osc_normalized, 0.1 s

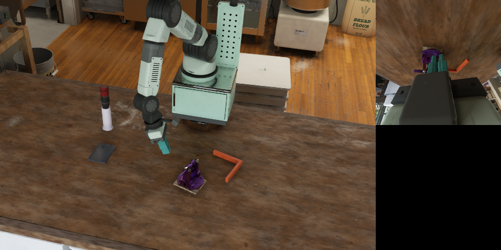R 405 -67 123, -6 32 -95, -99 -13 2, 6. Camera 1693 292 1228, -79 -17 -59, -23 97 3

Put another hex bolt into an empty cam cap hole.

[0.000, 0.126, 0.025, 0.162, 0.008, -0.065, 1.00]
